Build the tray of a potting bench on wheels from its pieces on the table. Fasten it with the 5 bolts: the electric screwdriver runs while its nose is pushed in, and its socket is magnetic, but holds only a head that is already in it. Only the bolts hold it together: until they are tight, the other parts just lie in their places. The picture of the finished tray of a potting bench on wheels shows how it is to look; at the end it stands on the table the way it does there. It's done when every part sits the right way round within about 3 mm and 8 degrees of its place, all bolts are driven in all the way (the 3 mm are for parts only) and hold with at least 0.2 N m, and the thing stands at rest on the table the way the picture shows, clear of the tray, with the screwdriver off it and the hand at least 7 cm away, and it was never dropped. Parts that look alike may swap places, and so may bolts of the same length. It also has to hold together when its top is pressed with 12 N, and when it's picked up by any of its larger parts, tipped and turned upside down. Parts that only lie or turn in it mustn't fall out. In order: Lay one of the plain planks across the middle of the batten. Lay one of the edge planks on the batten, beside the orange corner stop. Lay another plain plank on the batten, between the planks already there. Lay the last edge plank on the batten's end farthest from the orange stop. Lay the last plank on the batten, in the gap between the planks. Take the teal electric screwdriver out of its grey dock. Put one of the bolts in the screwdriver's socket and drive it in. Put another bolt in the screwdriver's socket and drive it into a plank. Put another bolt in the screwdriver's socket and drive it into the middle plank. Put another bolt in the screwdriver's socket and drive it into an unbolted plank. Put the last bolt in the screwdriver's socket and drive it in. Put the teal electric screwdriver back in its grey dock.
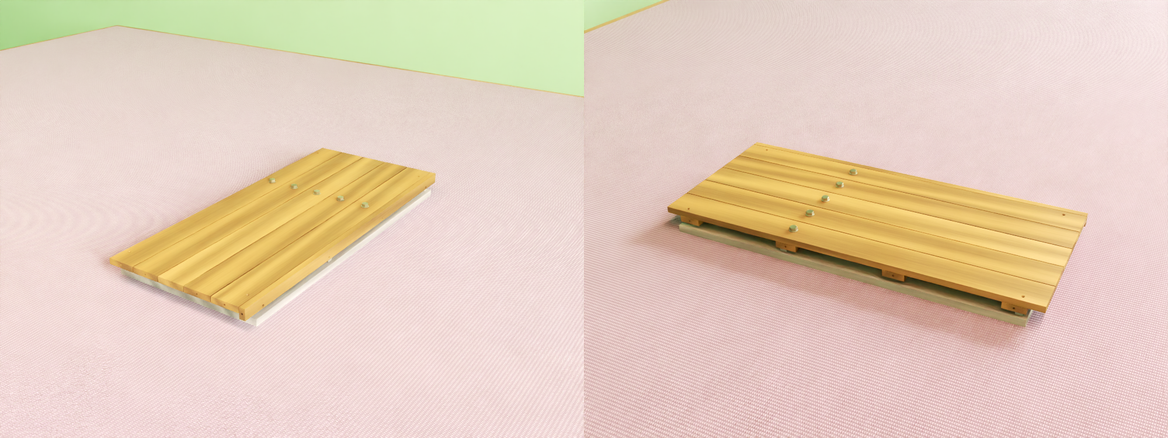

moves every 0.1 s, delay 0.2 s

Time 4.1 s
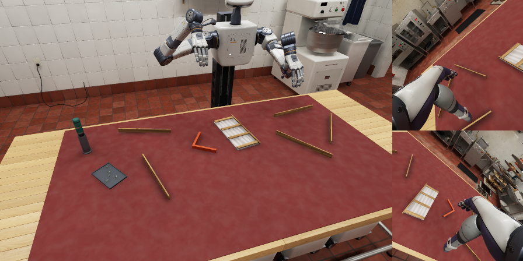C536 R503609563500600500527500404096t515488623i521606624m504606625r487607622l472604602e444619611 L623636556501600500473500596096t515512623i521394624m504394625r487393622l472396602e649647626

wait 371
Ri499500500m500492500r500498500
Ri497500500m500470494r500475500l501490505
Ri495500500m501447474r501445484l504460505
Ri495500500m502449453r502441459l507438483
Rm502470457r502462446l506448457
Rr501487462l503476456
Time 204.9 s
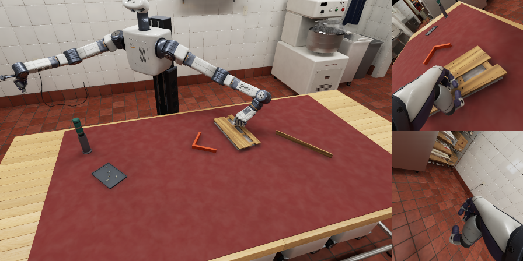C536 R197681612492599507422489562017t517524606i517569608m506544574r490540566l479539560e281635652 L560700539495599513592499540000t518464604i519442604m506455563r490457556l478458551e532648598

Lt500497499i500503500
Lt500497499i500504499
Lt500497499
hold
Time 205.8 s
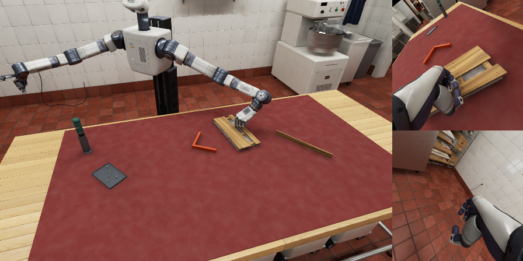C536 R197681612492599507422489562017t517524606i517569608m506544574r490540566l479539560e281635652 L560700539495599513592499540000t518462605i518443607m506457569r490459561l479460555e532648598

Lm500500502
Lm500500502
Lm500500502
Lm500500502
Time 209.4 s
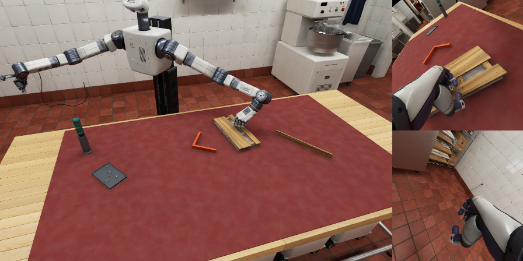C536 R197681612492599507422489562017t517524606i517569608m506544574r490540566l479539560e281635652 L560700539495599513592499540012t517472607i517434608m506457574r490460566l479461559e532648598

Lt500500499
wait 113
R500500502 L500497500
R500502508 L500492500
R499503516499501499500 L501484500499500500500
R497504524499502498500 L501476501497500499500e506492511
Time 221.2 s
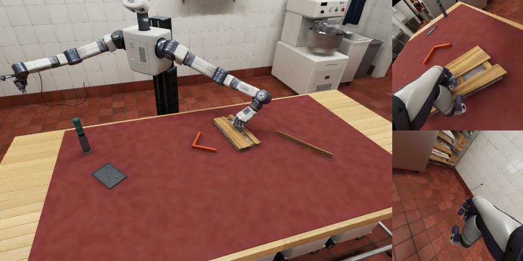C536 R197681612492599507422489562017t517524606i517569608m506544574r490540566l479539560e281635652 L560700539495599513592499540017t517476606i517430608m506457574r490460566l479461559e532648598

R495504530498503497500t500501500i500499500 L500471501495500498500
R495505537497504496500t500503499i500497499m500500499r500501499l500500499 L498469502493500497500e506494522
R495504540496505496500t501506498i501494498m500500497r500500497l500500498 L498471502492500497500
R496504540497505497500t500507498i501493497r500500497l501500497 L499476502494500497500
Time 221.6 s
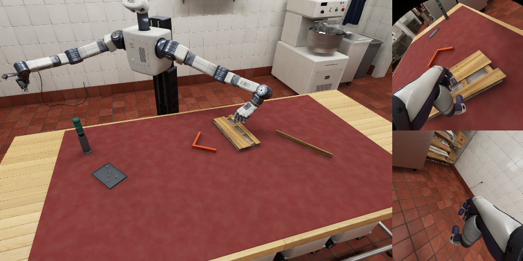C536 R197683620494600506423492563017t517524606i517569608m506544574r490540566l479539560e280636659 L560692539497600509592499540017t517476606i517430608m506457574r490460566l479461559e534645601

R496504534497504497500t501506499m500500497r500500497 L500483501
R497503526498503498500t500504499i500496499m500500497r500500497l501500497 L500492499499500499500
R498502518t500503500i500497500m500500497r500500497 L500498499
Rt500496502i499504503m500500502r500500502l499500503
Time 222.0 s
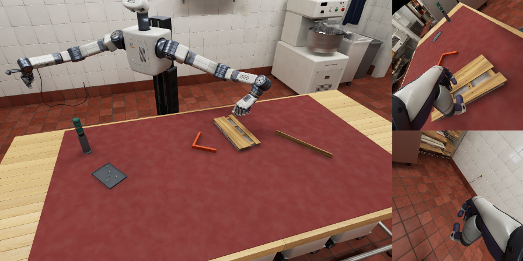C536 R195685635499600501427498568007t517531605i518562605m506544571r490540563l480539557e279636671 L560682539500600501592499540017t517476606i517430608m506457574r490460566l479461559e535645607

R500500503m500501504l499501504
hold
Rm500500502r500500502l500500502
Rm500500502r500500502
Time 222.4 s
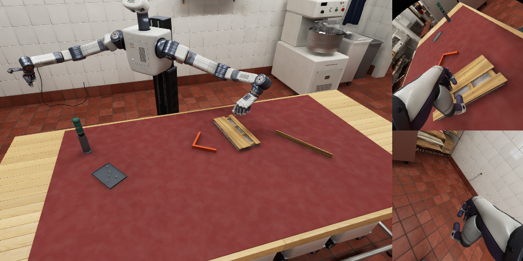C536 R195685640500600500428500569009t518530606i518564607m506544571r490540564l479539558e279636674 L560682539501600501592499540017t517476606i517430608m506457574r490460566l479461559e535645608

B500501501
Rm500500501 B498502504
B495504509
B492508515
B489511521
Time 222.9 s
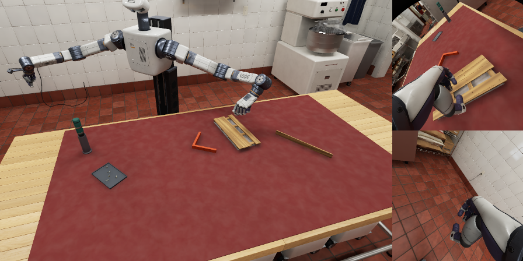C536 R195685639500600500428499569011t518529606i517566608m506544574r490540566l479539560e279636674 L560682539501600501591499541017t517476606i517430608m506457574r490460566l479461559e536645608

B486513525
L501500500 B484516530
B481520535
B479524540
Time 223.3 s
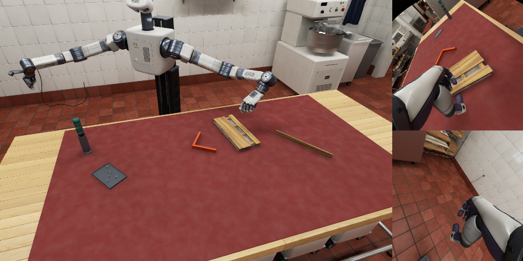C536 R202685628500600500424499565011t518529606i517566608m506544574r490540566l479539560e284636668 L573682549501600501589499546017t517476606i517430608m506457574r490460566l479461559e544645616

B477527543
B475531547
B473536552
B472540555
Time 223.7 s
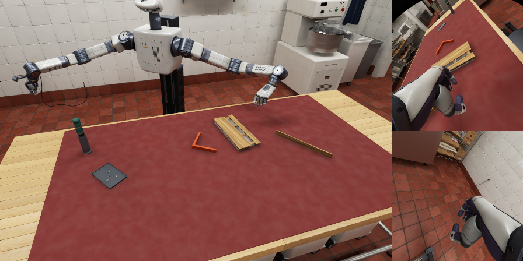C536 R219685607500600501417499556011t518529606i517566608m506544574r490540566l479539560e297636656 L596682570501600501583499555017t517476606i517430608m506457574r490460566l479461559e560645633

B471544559
B470549563
B471554565
B472559568
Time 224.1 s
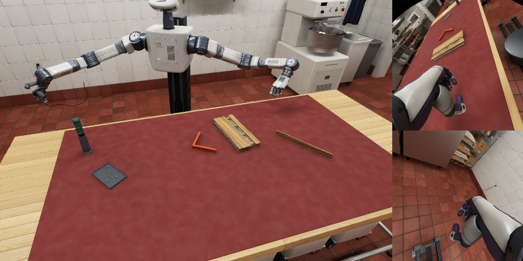C536 R250685579500600500409500542011t518529606i517566608m506544574r490540566l479539560e319636639 L628681602500600501574499568017t517476606i517430608m506457574r490460566l479461559e583645659

B474563570
B476568572
B478571573
B481574575
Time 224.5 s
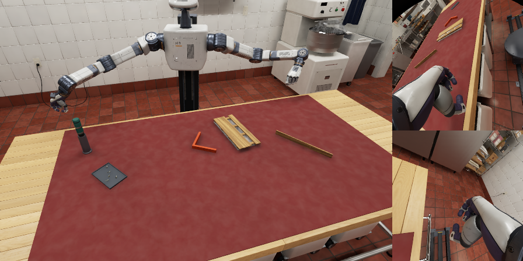C536 R291685552500600500404500526011t518529606i517566608m506544574r490540566l479539560e353636620 L659681638500600501561499579017t517476606i517430608m506457574r490460566l479461559e608645691

B486575575
L500500500500500500500 B490577576
B494578575
B498578576
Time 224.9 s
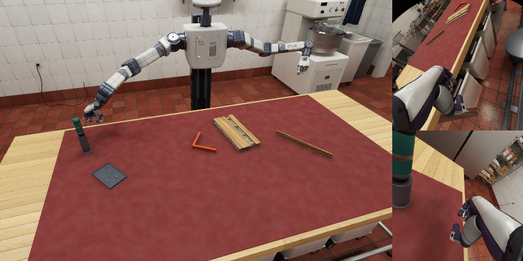C536 R360685521500600500400500503011t518529606i517566608m506544574r490540566l479539560e398636603 L697682693500600501540499592017t517476606i517430608m506457574r490460566l479461559e632645727

B503577575
B507575574
R499501499 B510572572
B513568570
